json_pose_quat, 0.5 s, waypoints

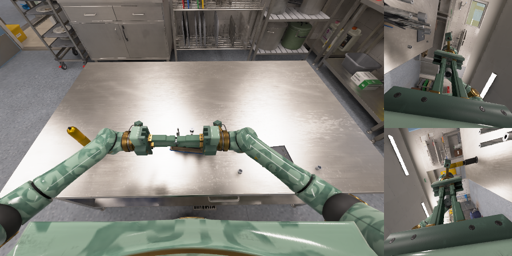R 367 37 997, -1 100 -2, 0 -2 -100, 18. L 369 66 996, 1 -100 0, 0 0 100, 18. Base. Head 0 55. Camera 116 0 1432, 57 0 -82, 0 -100 0
{"right": {"position": [0.367, 0.037, 0.997], "rotation": [0.701, -0.713, -0.002, 0.002], "gripper": 0.018}, "left": {"position": [0.369, 0.066, 0.996], "rotation": [0.707, 0.708, 0.004, 0.003], "gripper": 0.018}, "base": [0.000, 0.000, 0.000], "head": [0.000, 0.958]}

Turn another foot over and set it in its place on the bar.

{"right": {"position": [0.367, 0.036, 0.997], "rotation": [0.701, -0.713, -0.001, 0.002], "gripper": 0.000}, "left": {"position": [0.370, 0.067, 0.995], "gripper": 0.033}}
